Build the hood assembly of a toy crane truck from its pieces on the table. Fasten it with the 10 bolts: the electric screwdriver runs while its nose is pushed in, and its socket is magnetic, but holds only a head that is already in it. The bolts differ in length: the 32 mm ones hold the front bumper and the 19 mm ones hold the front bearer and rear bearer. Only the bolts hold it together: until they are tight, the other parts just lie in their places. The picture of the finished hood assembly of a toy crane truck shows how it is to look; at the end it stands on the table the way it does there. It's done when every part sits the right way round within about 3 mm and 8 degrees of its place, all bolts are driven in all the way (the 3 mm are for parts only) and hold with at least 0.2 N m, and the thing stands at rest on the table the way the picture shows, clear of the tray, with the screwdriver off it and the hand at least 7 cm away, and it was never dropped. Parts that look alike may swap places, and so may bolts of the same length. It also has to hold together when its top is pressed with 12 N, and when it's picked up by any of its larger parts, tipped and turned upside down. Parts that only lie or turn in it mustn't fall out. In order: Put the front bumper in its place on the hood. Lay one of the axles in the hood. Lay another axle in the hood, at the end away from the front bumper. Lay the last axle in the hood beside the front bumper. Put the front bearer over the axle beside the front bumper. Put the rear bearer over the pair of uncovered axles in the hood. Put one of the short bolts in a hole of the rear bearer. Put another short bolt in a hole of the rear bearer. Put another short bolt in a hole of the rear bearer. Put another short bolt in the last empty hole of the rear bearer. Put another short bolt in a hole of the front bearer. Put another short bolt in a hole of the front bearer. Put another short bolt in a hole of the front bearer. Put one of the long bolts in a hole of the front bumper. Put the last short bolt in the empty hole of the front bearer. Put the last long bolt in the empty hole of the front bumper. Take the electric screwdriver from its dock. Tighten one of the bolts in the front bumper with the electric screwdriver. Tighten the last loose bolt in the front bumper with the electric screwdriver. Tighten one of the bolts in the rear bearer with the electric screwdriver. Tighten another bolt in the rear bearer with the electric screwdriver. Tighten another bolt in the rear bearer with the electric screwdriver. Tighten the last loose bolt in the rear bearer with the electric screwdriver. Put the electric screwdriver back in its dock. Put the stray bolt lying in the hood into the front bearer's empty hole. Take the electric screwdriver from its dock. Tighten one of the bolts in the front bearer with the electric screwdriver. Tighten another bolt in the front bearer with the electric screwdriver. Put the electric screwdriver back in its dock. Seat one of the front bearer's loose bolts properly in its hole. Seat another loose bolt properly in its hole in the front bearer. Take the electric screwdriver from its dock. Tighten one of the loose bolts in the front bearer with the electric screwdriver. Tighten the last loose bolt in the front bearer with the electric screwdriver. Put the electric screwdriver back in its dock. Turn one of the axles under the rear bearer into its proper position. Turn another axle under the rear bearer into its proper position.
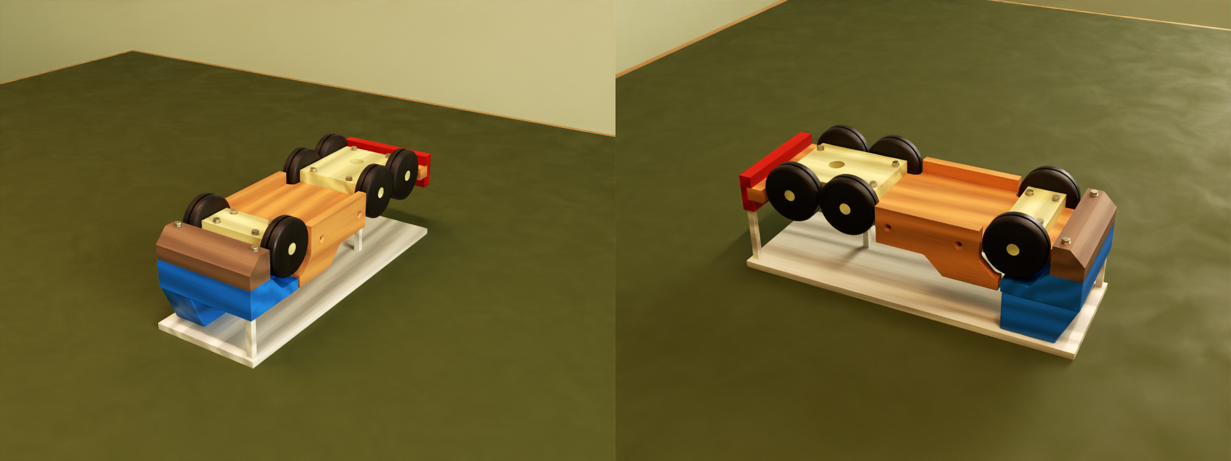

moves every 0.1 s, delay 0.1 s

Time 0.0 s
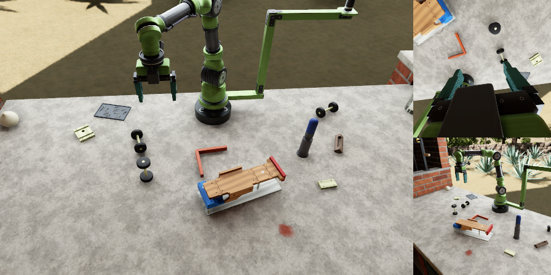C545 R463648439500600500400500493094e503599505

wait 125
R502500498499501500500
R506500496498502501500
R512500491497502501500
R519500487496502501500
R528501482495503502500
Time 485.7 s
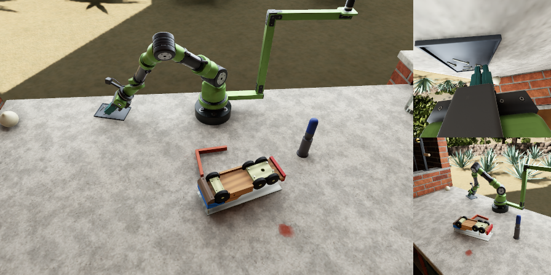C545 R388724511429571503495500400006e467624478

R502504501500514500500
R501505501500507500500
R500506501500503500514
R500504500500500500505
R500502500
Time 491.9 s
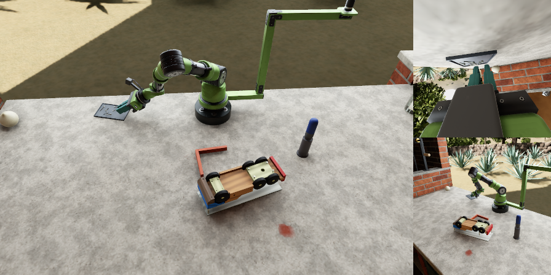C545 R401722511417556504496500400012e474631464

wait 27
R497501500
R493501500
R488502501
R481503501
R477505501
R477505500e487507504
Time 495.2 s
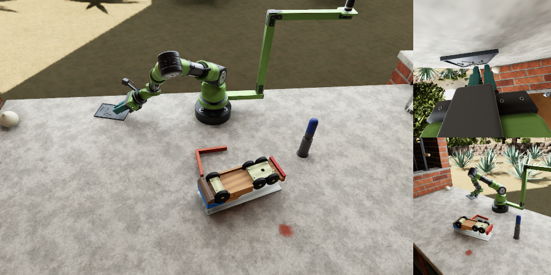C545 R396722512417556504496500400012e471633465

R483506500500501500500
R491508500
R497508501
R499505500
R500503500
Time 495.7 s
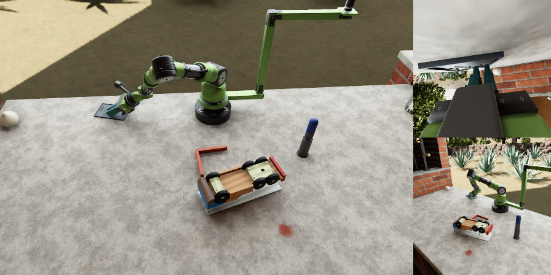C545 R389726512417556504495500400012e466638465

R501502500500500500488
R501502500
hold
hold
hold
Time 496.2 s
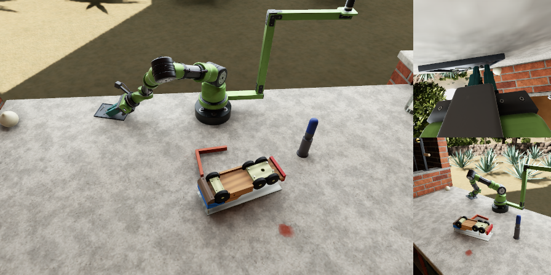C545 R389726512417555504495500400012e466638465

hold
hold
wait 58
R501499500
R501495500
R501485497498500498500
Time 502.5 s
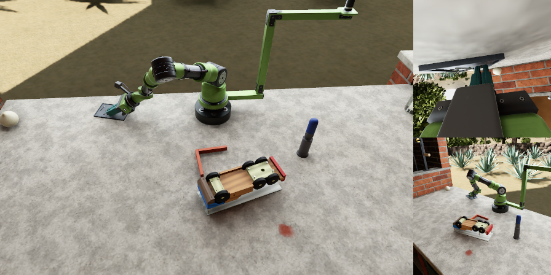C545 R389725512417556504495500400006e466637465

R504477494495502496500
R510473485491504493500
R517473474488505491500
R522476465487505490500
R526480460487506490500
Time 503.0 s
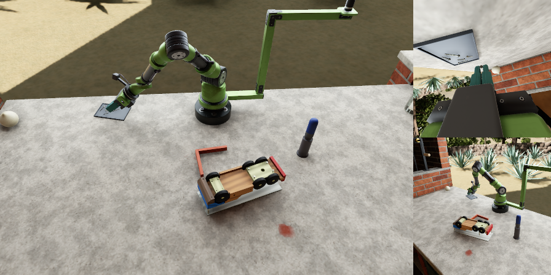C545 R395712501425566499487484402006e482615477

R528485457487506489500
R530488457488506489500
R531490457489506490500
R532491456490506490500
R532492457490506490500
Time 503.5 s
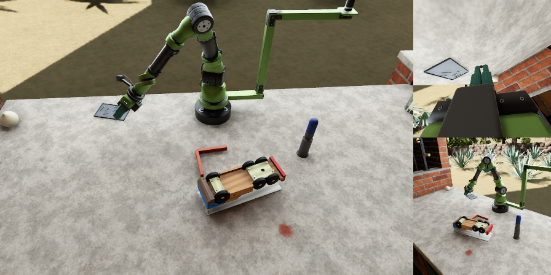C545 R411706479438578492472468410006e499603491

R532494457490506490500
R533495458491506490500
R535495459491506490500
R536495460491506491500e513498505
R537495461492507490500
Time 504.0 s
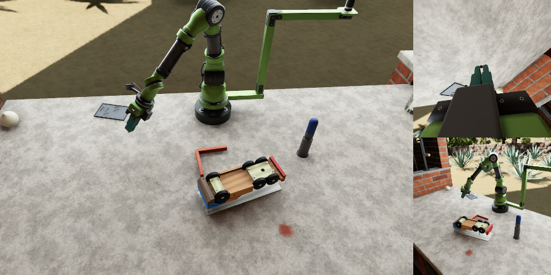C545 R428703458450585485457460419006e505601496

R538496462492507490500
R538496462492507490500
R539496463492506490500
R539496464493506489500
R540497465493507489500
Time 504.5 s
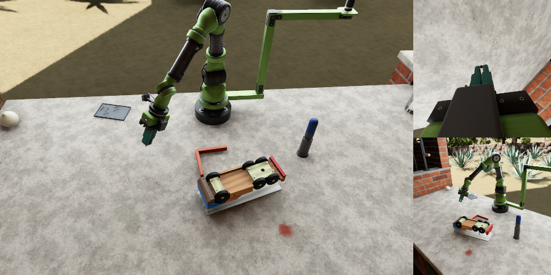C545 R450700436465591477438460433006e510601496

R542497465493507489500
R543497466493507489500
R543497466494507489500
R543498467494507489500e511504489
R543498468494508488500
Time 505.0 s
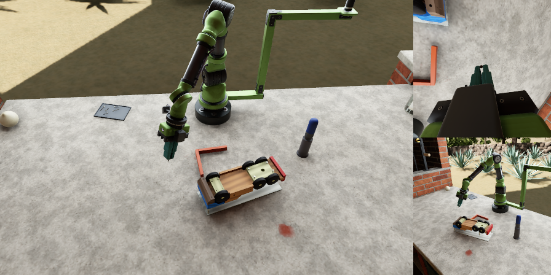C545 R471699420479593471424466445006e513602494

R543498468494508487500
R543499469494508487500
R545499470494508487500
R546499471494509486500
R544498474495509484500
